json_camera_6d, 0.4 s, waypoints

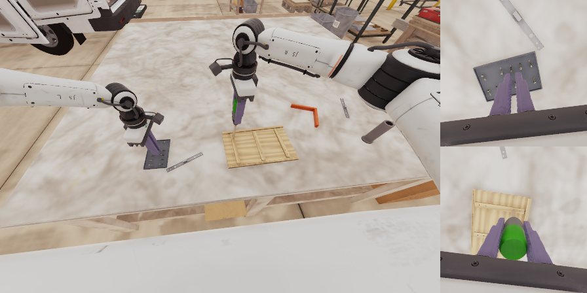R 63 -115 563, -2 56 82, -14 -82 56, 38. L -265 15 606, 0 57 82, -2 82 -57, 10. Base. Camera 559, 0 -57 -82
{"right": {"position": [0.063, -0.115, 0.563], "rotation": [-0.990, 0.106, -0.097, -0.142, -0.818, 0.557], "gripper": 0.038}, "left": {"position": [-0.265, 0.015, 0.606], "rotation": [1.000, 0.017, -0.016, -0.023, 0.824, -0.567], "gripper": 0.010}, "base": [0.000, 0.000, 0.000]}

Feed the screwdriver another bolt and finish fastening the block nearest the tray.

{"right": {"position": [0.062, -0.113, 0.567], "rotation": [-0.989, 0.088, -0.121, -0.140, -0.823, 0.550], "gripper": 0.028}, "left": {"position": [-0.265, 0.015, 0.605], "rotation": [1.000, 0.017, -0.015, -0.023, 0.824, -0.566], "gripper": 0.010}, "base": [0.000, 0.000, 0.000]}
